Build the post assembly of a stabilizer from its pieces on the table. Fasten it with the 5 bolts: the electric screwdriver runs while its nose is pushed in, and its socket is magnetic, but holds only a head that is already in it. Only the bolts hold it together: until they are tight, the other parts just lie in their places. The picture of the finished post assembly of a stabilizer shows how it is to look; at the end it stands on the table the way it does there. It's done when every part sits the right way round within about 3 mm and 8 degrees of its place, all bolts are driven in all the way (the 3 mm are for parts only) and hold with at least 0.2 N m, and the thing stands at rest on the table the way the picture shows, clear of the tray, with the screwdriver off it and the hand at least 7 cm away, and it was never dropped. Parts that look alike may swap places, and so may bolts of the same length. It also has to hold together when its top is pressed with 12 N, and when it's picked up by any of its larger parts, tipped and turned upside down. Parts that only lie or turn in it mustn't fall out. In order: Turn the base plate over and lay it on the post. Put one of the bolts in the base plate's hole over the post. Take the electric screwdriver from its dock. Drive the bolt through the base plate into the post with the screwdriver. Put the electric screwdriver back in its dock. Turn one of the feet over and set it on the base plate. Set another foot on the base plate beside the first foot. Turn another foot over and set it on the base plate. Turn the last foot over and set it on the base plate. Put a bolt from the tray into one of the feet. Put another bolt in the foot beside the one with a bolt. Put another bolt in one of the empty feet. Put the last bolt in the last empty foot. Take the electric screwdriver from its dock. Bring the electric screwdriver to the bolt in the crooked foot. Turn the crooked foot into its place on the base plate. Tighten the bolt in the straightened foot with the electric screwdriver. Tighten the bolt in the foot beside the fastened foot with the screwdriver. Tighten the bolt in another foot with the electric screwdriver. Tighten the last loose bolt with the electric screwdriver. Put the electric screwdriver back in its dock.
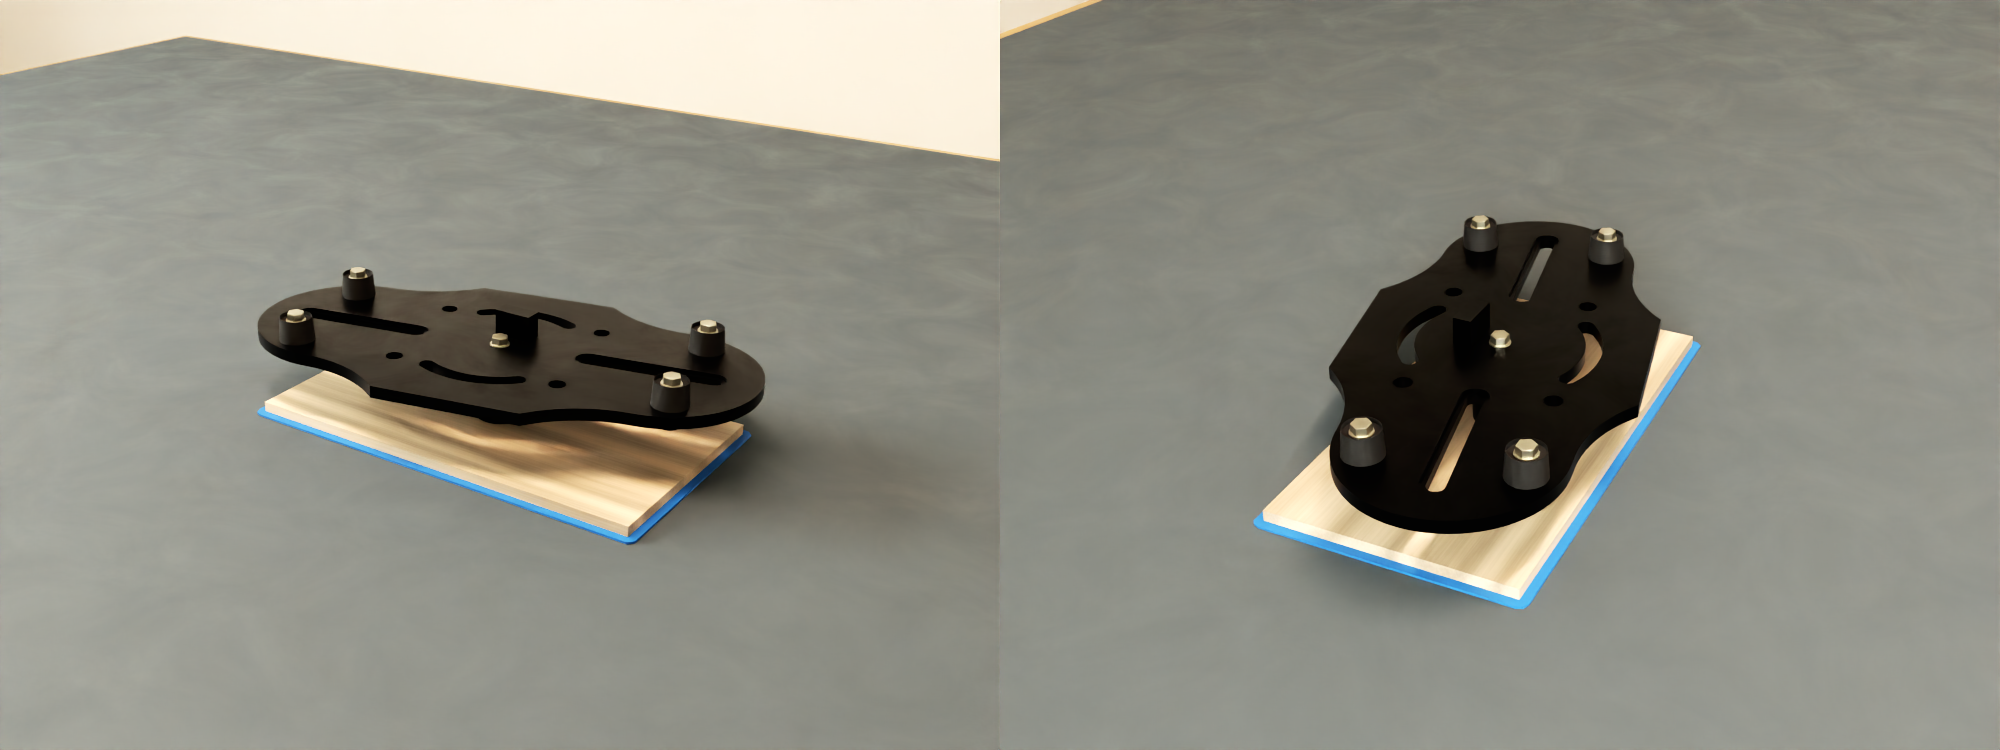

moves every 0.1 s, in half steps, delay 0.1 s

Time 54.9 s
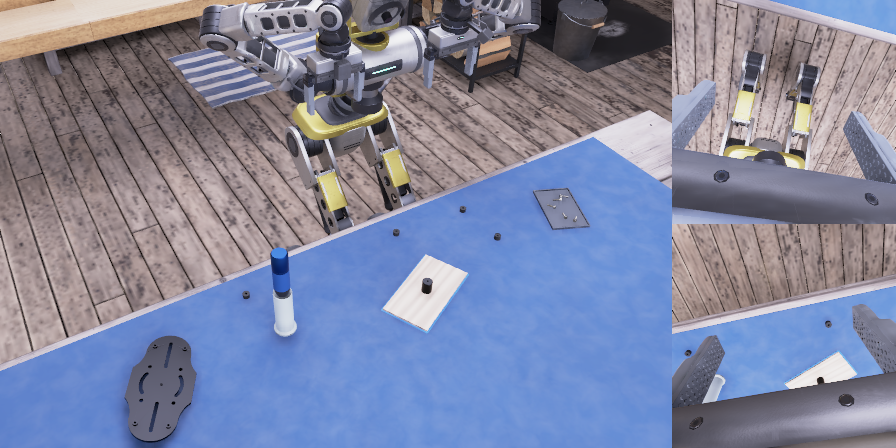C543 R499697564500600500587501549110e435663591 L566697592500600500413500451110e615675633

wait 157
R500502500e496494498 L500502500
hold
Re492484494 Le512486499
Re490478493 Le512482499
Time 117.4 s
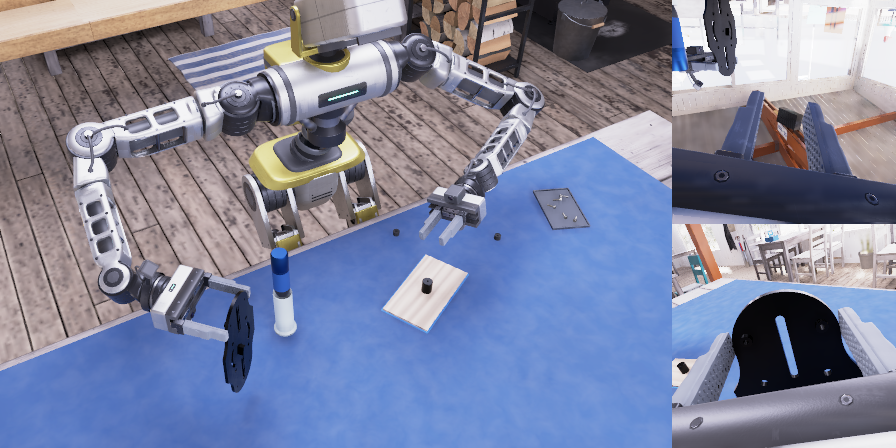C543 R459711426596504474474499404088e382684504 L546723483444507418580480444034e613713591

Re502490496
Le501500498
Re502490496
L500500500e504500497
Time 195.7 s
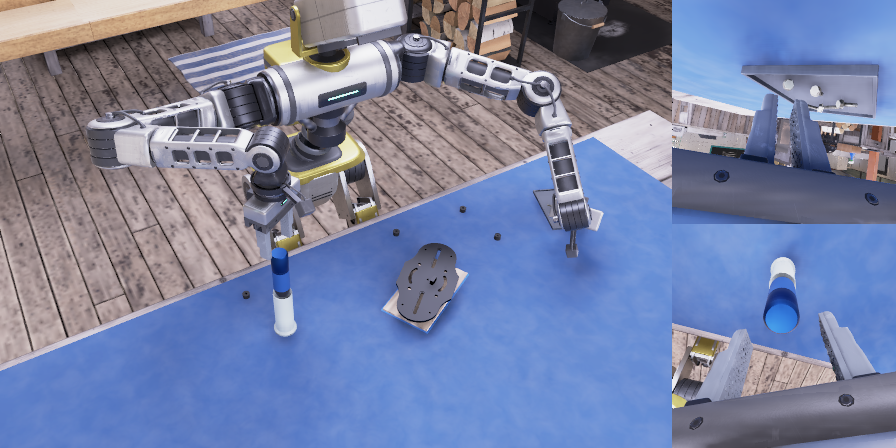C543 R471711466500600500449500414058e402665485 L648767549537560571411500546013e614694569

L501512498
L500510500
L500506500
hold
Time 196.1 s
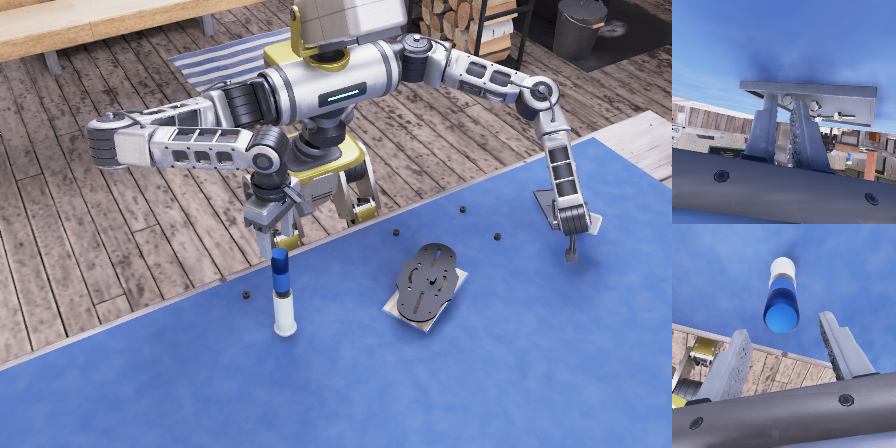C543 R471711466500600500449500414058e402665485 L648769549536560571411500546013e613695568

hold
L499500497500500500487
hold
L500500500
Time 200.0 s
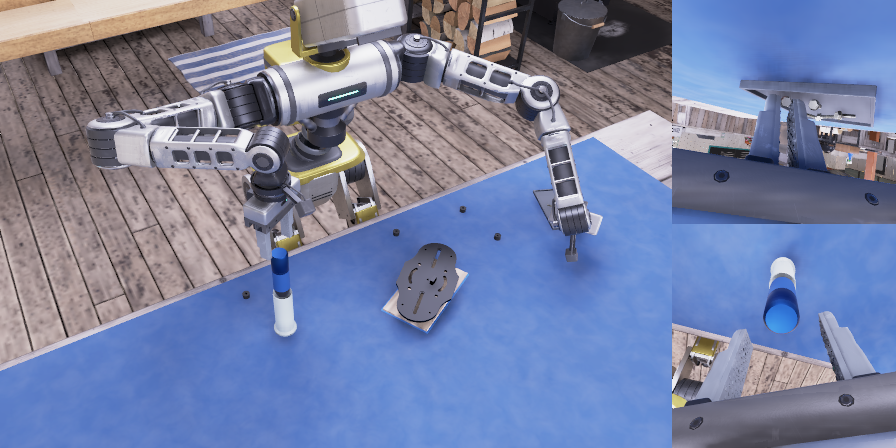C543 R471711466500600500449500414058e402665485 L648767549537560571411500546008e614694569

L464464469487500511500
L443472451479502518500
L426484435473504524500
L417490430471504528500
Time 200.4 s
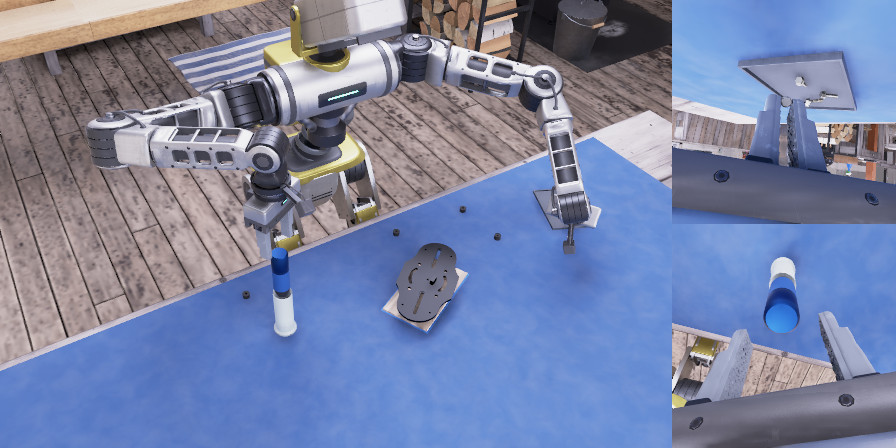C543 R471711466500600500449500414058e402665485 L637760539530574561412496548008e615689571

L417492430471502528500
L418492433470502527500e499488497
L420492434469502528500
L420492434470500529500
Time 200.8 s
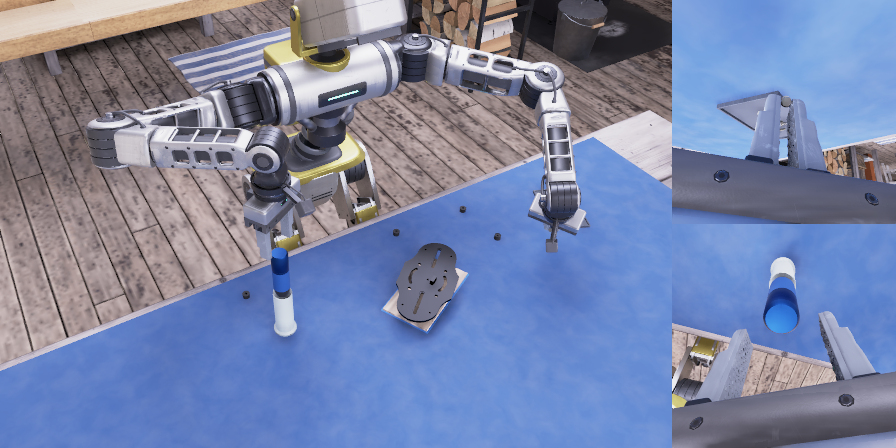C543 R471711466500600500449500414058e402664484 L621758526517588544415491551008e615687570

L419496431470500529500
L419494431470498529500
L418494433472496530500
L420492434471496532500
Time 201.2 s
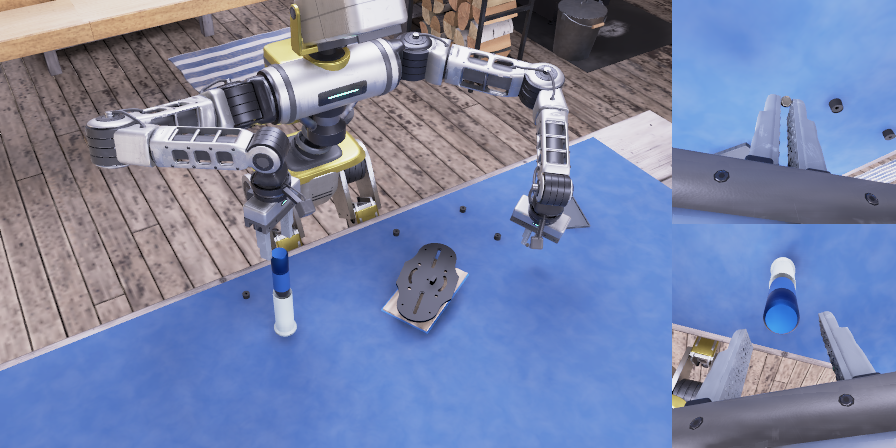C543 R471711466500600500449500414058e402664484 L604757511497597524417484553008e614689568

L422490435471494532500
L424490434472492530500
L424490434472490530500
L422488435472488530500e496516491
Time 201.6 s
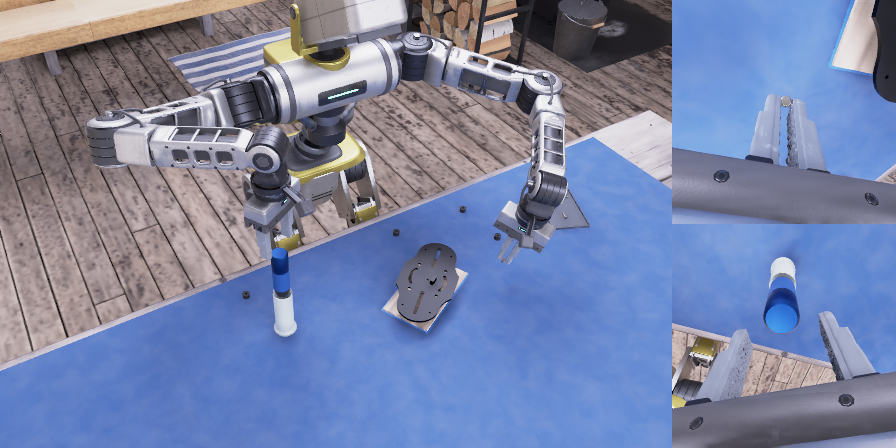C543 R471711466500600500449500414058e402664484 L587755497474596504419476553008e613693565

L422486435474486531500
L421484432474484531500
L422482430474482531500
L421484432474480531500
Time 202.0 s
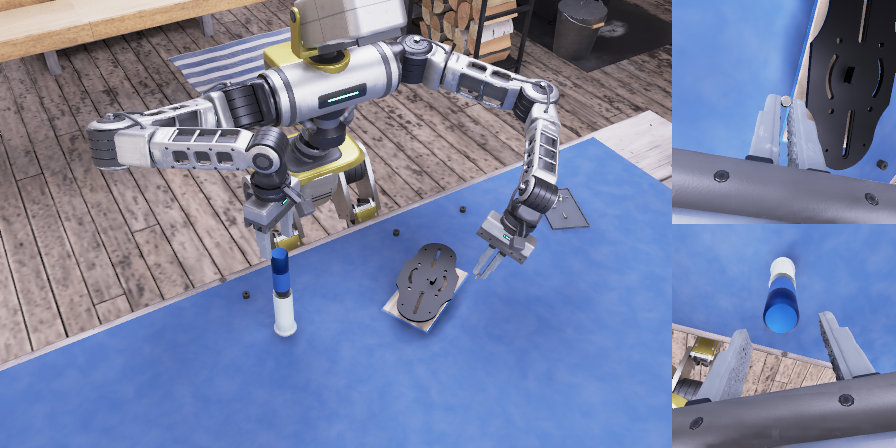C543 R471711466500600500449500414058e402665485 L571752483454587482420468550008e611697563

L424484438478478529500
L439486449480478523500
L451488457485480519500
L455490462487482516500e493490483
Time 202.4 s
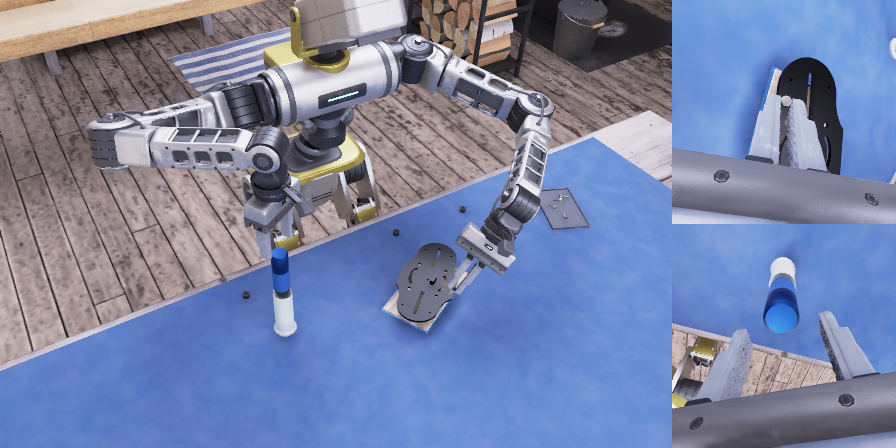C543 R471711466500600500449500414058e402665485 L556748470443572461419460543008e608703560

L453490465488482514500e497438471
L463488468490480510500e495404463
L472490471493478510500e487408461
L474492472493478510500
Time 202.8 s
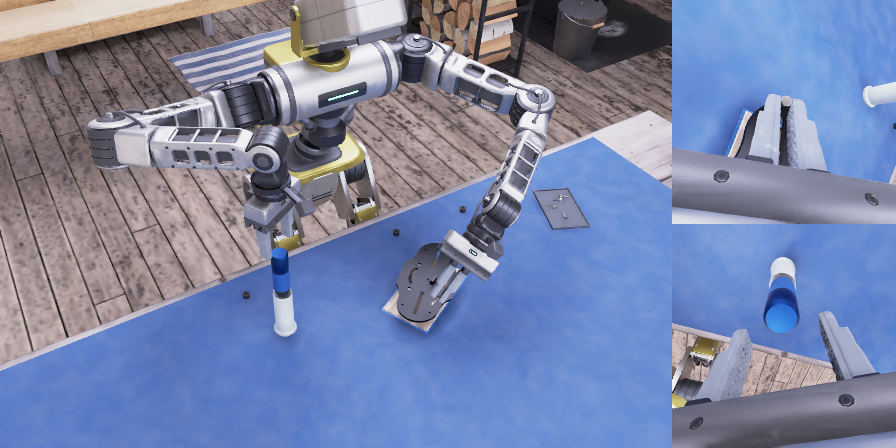C543 R471711466500600500449500414058e402665484 L547746463443563448418455535008e607687553

L471490473493476510500
L463484468493466512500
L461482463496452511500
L473484470501444510500
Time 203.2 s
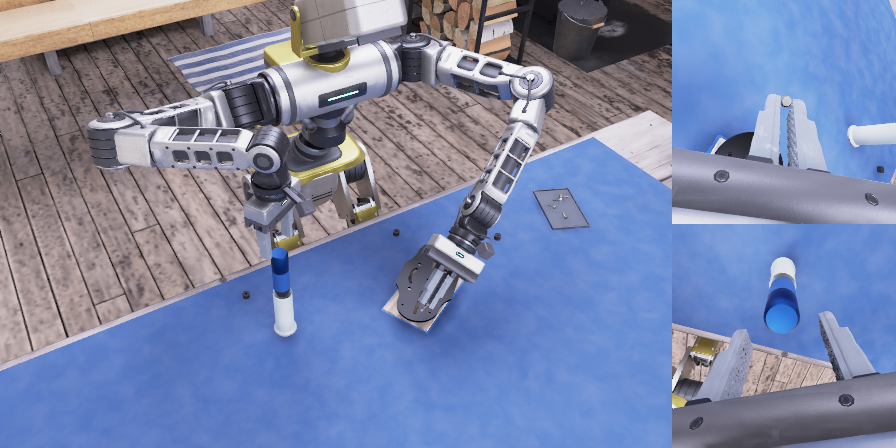C543 R471711466500600500449500414058e402665485 L540743456451555433416449519008e596670542

L491484484510444507500e420422459
R500500500 L502490505519446503500e423426474
L507498524529450497500e418422483
L511508547534454491500e410420490
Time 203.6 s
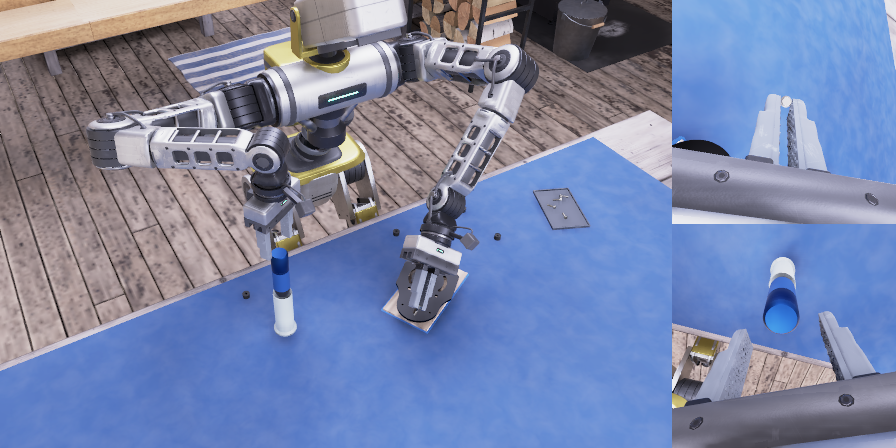C543 R471711466500600500449500414058e402665485 L538741454478561424418446481008e579654535

L513516564539458487500e403426495
L519522579540460481500e406438501
L522524589540464476500e426460503
L525528596538464475500e464486499
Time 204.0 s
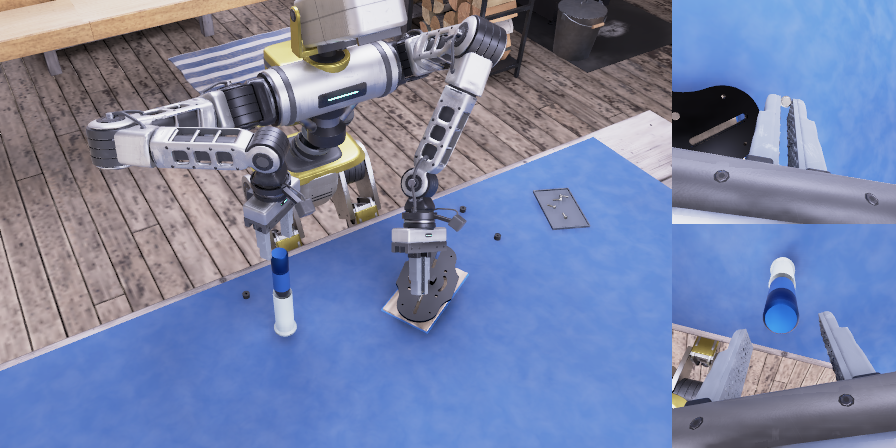C543 R471711466500600500449500414058e402665485 L542744468507580440424466444008e562641535

L525530596538462475500e499512490
L519534586532464479500e517534482
L515536569523470483500e523546478
L508534543512482491500e520544479
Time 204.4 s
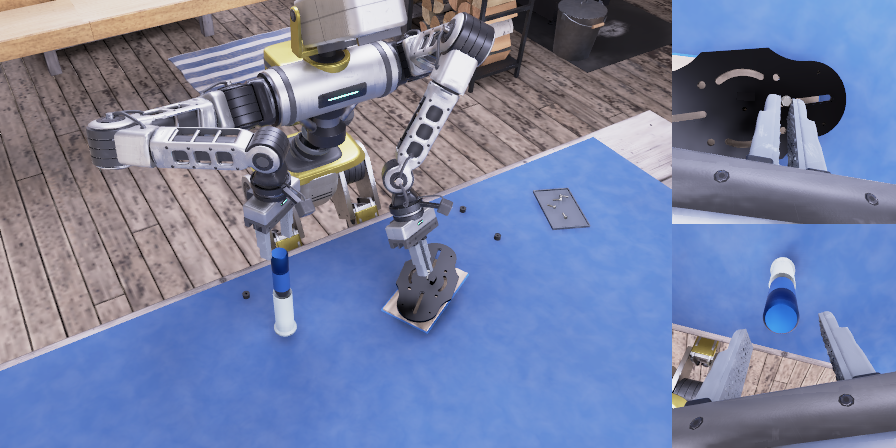C543 R471711466500600500449500414058e402665485 L547751489536588469440496420008e563646532

L503530520506492497500
L500520504e507522490
hold
hold
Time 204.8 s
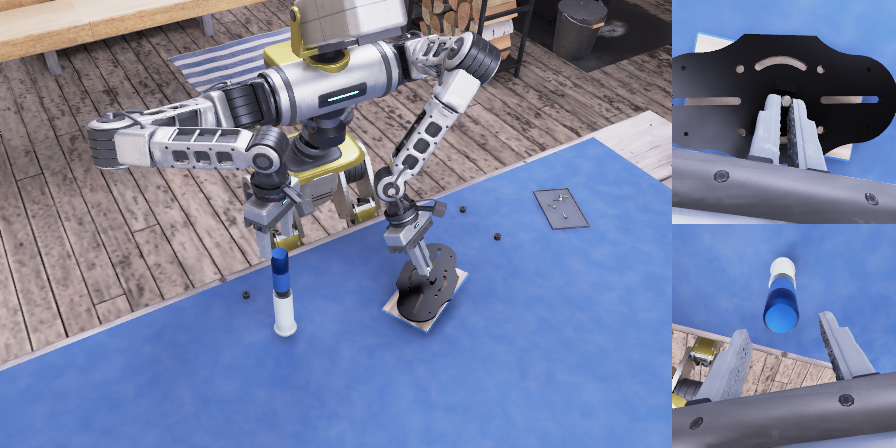C543 R471711466500600500449500414058e402665485 L548756491539588473443500418008e565651530

hold
hold
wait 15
L500502500
L502508501497498501500e510510499
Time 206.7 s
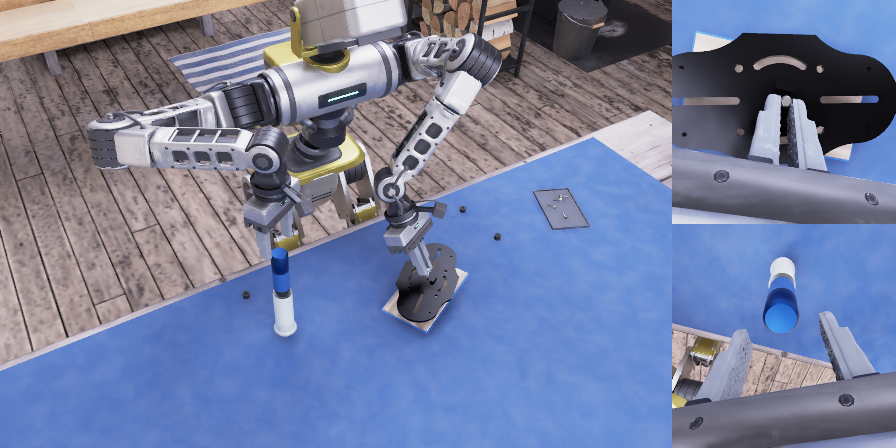C543 R471711466500600500449500414058e402665485 L548756491539588473443499418008e565651530

L504514502496498503500
L502512501496500503500e520518497
L502508501e520518497
L500506500e517518498
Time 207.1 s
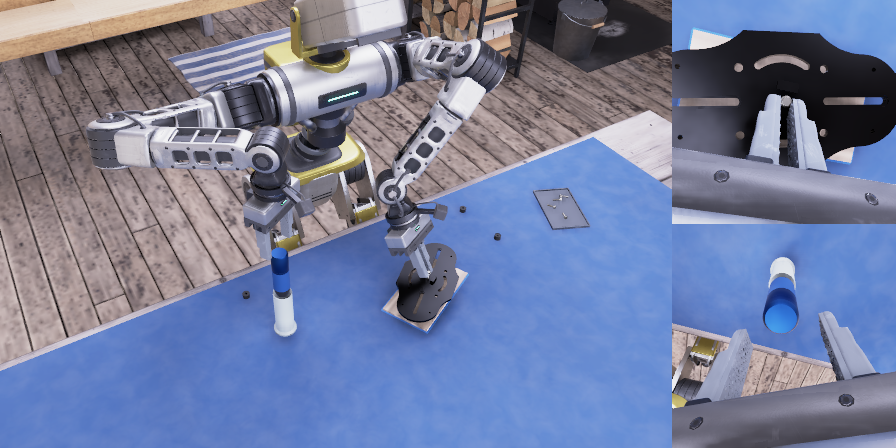C543 R471711466500600500449500414058e402665485 L548758491538588471444497418008e569655530

Le514516499
L501502498e516516500
hold
hold
